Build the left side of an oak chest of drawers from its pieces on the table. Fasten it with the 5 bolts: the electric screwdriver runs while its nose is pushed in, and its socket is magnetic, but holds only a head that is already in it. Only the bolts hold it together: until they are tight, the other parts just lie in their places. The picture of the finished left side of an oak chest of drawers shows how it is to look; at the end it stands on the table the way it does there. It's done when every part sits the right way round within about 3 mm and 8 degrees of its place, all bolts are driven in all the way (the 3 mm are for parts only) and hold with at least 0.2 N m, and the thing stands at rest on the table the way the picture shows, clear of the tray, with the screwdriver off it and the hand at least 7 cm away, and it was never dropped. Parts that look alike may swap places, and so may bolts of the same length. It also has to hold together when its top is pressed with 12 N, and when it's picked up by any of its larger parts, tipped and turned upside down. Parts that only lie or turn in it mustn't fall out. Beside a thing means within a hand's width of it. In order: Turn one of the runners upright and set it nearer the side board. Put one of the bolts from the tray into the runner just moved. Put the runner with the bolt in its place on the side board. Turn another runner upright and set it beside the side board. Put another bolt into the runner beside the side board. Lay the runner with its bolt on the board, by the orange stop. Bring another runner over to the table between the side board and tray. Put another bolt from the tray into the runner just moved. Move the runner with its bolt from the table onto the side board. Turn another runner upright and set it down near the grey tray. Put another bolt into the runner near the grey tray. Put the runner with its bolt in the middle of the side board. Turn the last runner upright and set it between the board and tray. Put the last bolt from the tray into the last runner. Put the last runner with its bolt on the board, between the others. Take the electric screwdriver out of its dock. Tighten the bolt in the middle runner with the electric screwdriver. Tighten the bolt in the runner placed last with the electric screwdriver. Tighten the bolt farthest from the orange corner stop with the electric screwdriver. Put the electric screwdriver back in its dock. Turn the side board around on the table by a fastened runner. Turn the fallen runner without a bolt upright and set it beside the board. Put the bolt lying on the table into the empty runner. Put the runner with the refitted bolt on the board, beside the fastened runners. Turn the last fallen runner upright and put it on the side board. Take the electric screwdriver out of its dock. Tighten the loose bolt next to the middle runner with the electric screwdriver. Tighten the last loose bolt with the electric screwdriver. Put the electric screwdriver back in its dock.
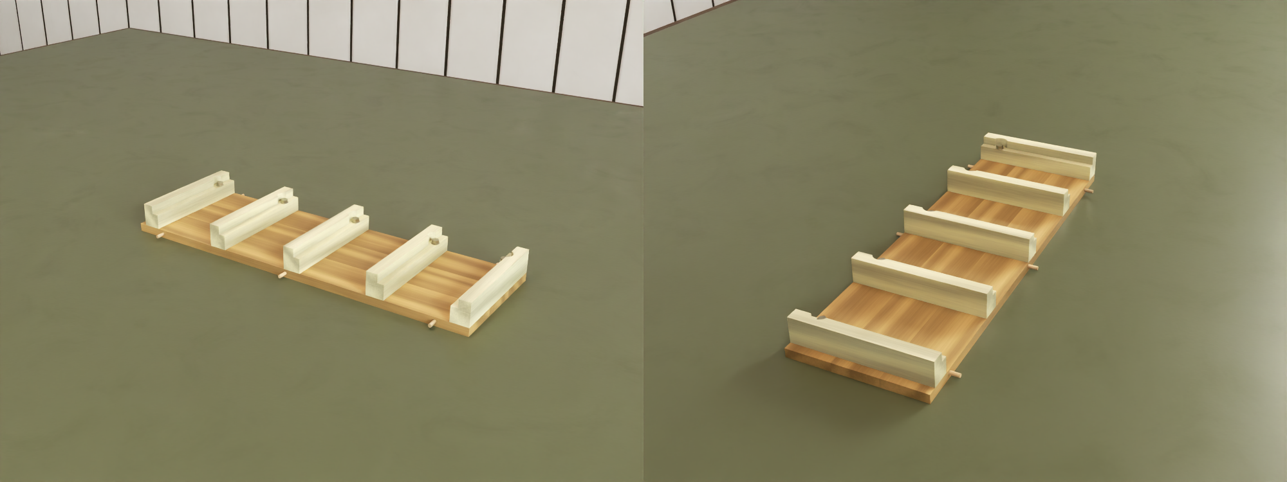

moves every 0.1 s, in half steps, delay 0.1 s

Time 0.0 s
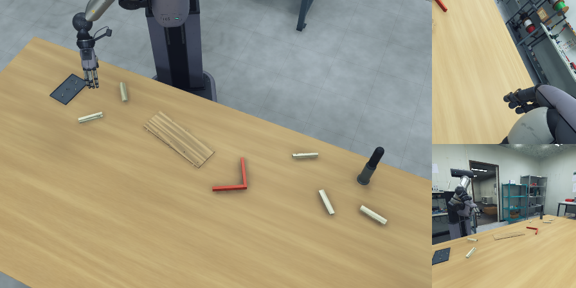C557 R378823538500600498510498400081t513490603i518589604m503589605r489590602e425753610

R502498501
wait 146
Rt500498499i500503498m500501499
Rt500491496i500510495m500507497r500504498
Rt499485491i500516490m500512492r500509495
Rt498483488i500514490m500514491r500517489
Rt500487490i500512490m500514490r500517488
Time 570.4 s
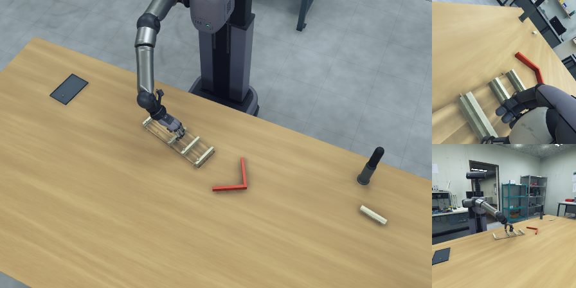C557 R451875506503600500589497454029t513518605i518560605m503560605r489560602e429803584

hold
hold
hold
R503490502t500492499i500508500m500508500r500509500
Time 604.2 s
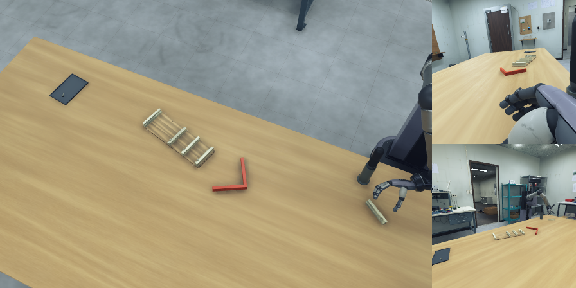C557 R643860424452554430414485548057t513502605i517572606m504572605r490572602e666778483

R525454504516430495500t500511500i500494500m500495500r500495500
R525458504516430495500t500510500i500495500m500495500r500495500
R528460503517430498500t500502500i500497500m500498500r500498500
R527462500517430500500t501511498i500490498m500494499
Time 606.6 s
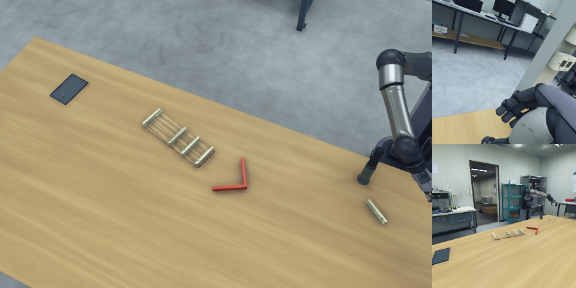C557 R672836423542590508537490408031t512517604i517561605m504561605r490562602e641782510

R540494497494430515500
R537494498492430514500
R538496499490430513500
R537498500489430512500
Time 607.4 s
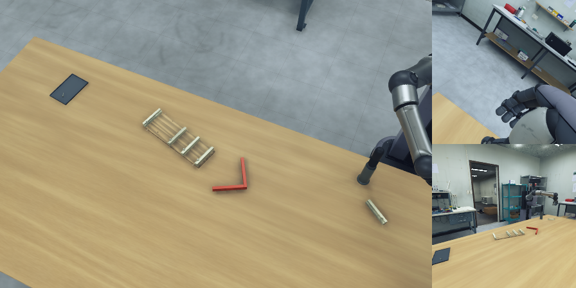C557 R683835422515597520593493464031t512517604i517561605m504561605r490562602e650786492

R536510499484430505500
R534514501484430505500
R533518502483430502500
R530522503484432501500
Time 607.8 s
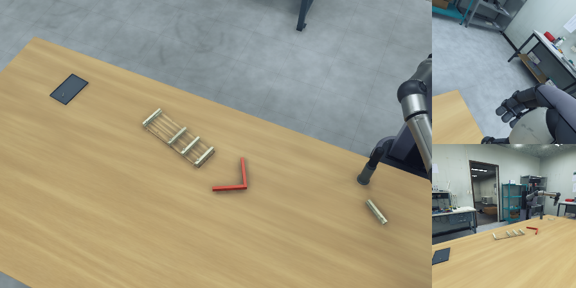C557 R689837421504599514600495508031t512517604i517561605m504561605r490562602e656789485

R528526503486434499500
R526526502486438499500
R522530501487444498500
R516534502490452497500
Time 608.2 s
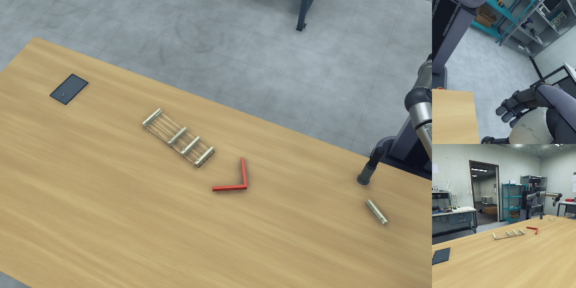C557 R693841421501600507592496539031t512517604i517561605m504561605r490562602e662792479

R510538503490460497500
R506534502492470497500
R506526502494478498500
R504516501497486500500
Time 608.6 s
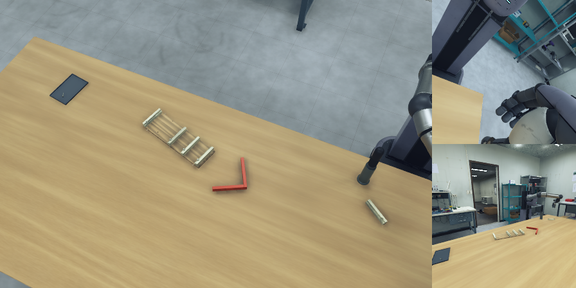C557 R695847421502600502581497559031t512517604i517561605m504561605r490562602e663795477

hold
hold
hold
hold
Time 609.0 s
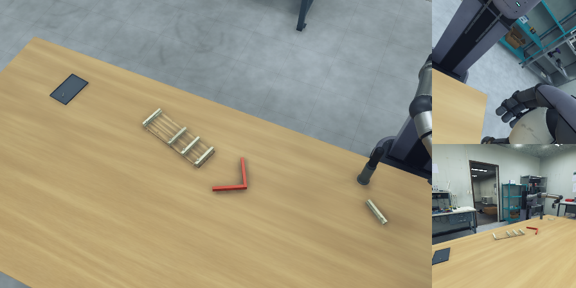C557 R695849421502600501578498562031t512517604i517561605m504561605r490562602e664796477

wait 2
B503494500
B508483500
B513470500
R492500501500500497500 B518459500
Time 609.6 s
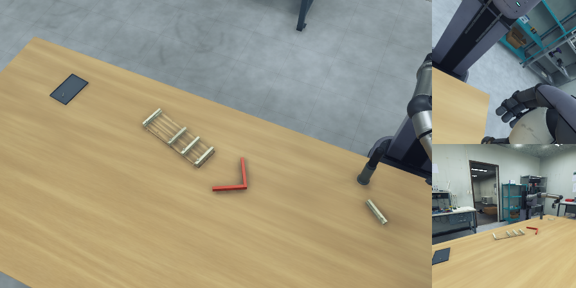C557 R689848421501600501578498562031t512517604i517561605m504561605r490562602e657795477

B523451500
B525446500
B525445500
B524446500
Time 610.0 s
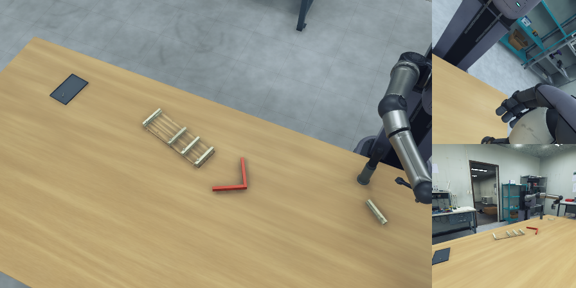C557 R663849422502600501578498562031t512517604i517561605m504561605r490562602e632796478

B522451500
R503498502 B519459500
B514470499
B508483500
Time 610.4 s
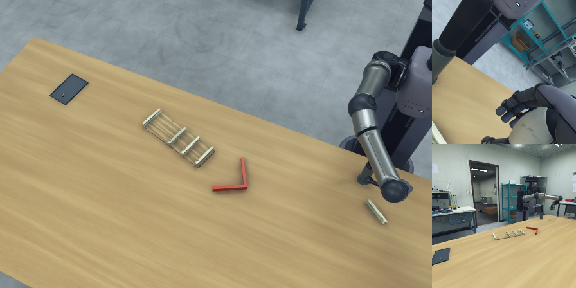C557 R642849423503600501578497562031t512517604i517561605m504561605r490562602e612796479

hold
hold
hold
hold
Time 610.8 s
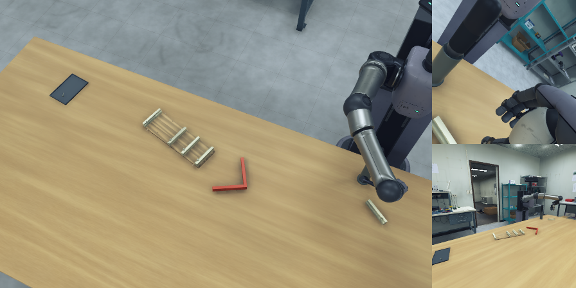C557 R642848423502600501578498562031t512517604i517561605m504561605r490562602e610795479

hold
hold
hold
hold
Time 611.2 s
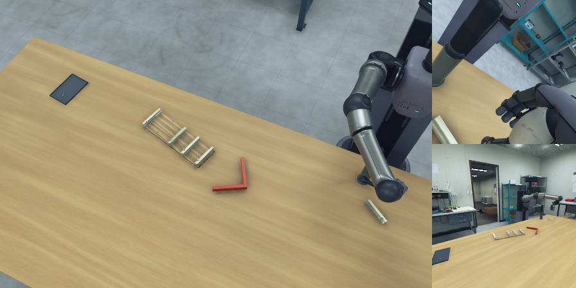C557 R642848423502600501578498562031t512517604i517561605m504561605r490562602e610796479

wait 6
R502504501
R502518501
R500538503
R500558503
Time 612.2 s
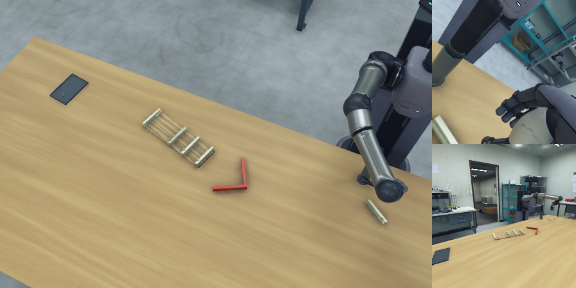C557 R642850423502600501578498562031t512517604i517561605m504561605r490562602e610797479

R500572503
R503580502
R503578502
R504570501
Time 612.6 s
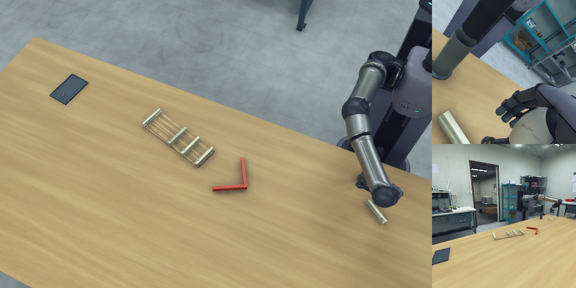C557 R642862423502600501578497562031t512517604i517561605m504561605r490562602e610802477

R502558501
R502546501
R500530500
hold
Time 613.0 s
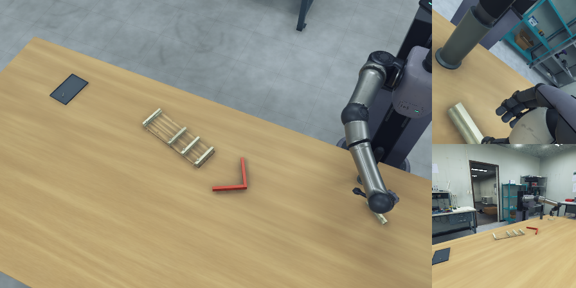C557 R642871423502600501578497562031t512517604i517561605m504561605r490562602e611807476

hold
hold
R502500501
hold
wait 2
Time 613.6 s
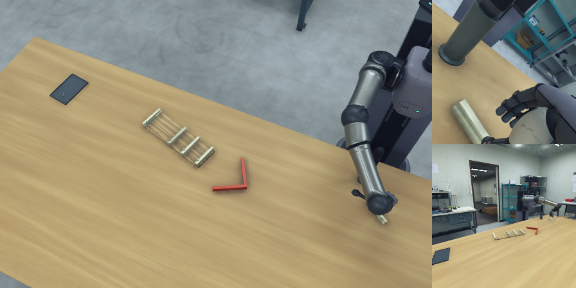C557 R642873423502600501578498562031t512517604i517561605m504561605r490562602e611807476

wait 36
R502506501
R502522504
R503538502499498502500
R503548502
R504548501
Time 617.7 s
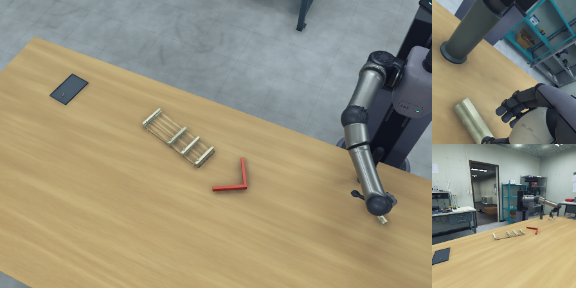C557 R642877423502600501578498562031t512517604i517561605m504561605r490562602e611810476

R503540500
R502528501
hold
hold
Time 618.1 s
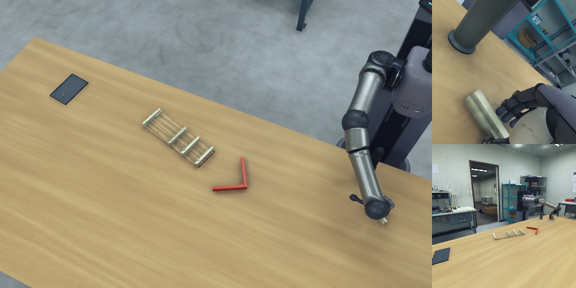C557 R642883423502600501578498563031t512517604i517561605m504561605r490562602e612813475

hold
Rt500505500i500496500m500495500r500495500
hold
Ri500496500m500495500r500495500
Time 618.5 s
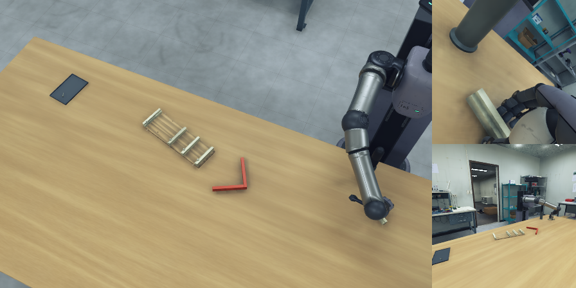C557 R642884423502600501578498563027t512519604i517559605m504559605r490559602e612813475

Rt500504500i500496500m500495500r500495500
Rt500504500i500496500m500495500r500495500
Ri500496500m500495500r500495500
Rt500504500i500496500m500494500r500495500
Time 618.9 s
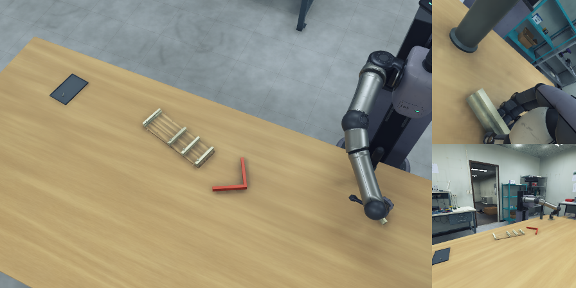C557 R642884423502600501578498563016t513524604i517554605m504553606r490553602e612813475

Rt500504500i500496500m500494500r500495500
Rt500499500i500497500m500494500r500495500
Rt500503499i500499499m500499499r500496500
Rt501509497i500497498m500499498
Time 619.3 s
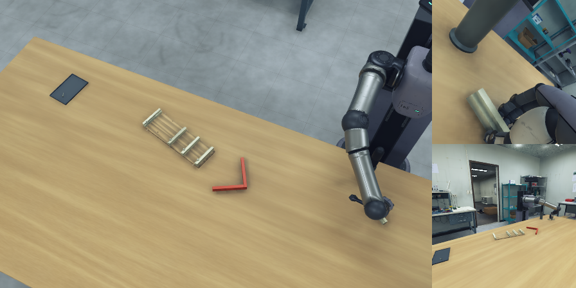C557 R642883423502600501578498563013t513524605i517551605m504548606r490547602e612813475

Rt501514496i500496498m500499498
Rt501512497
Ri500495499m500497499r500497499
Rt500509497
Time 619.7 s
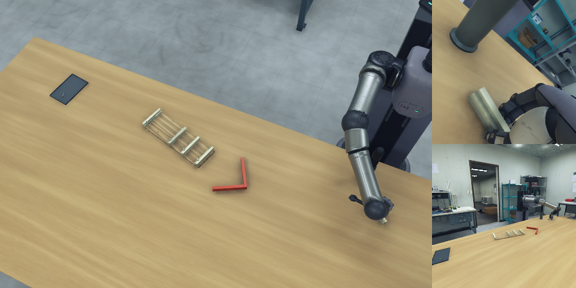C557 R642884423502600501578498563011t513527604i518552605m504549605r490546603e612813475

hold
Ri500494498
Rt500510497
hold
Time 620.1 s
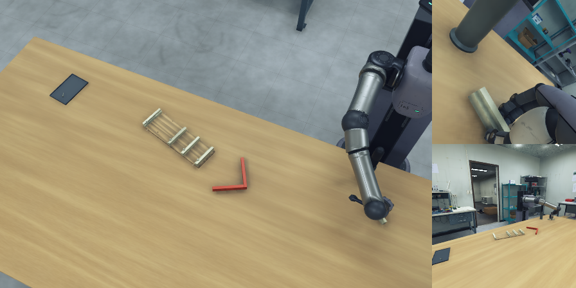C557 R642884423502600501578498563011t513527604i518551605m504549605r489545602e612813475

hold
hold
hold
hold
Rt499510497
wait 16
Rt499510497
hold
hold
hold
hold
Rr501497499
hold
hold
Ri499495499
hold
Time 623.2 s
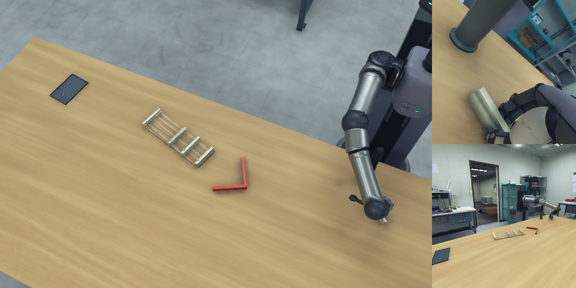C557 R642884423502600501578498563011t513527604i518551605m504549605r490545602e612813475

hold
hold
hold
R502490501
R502480501t498510497
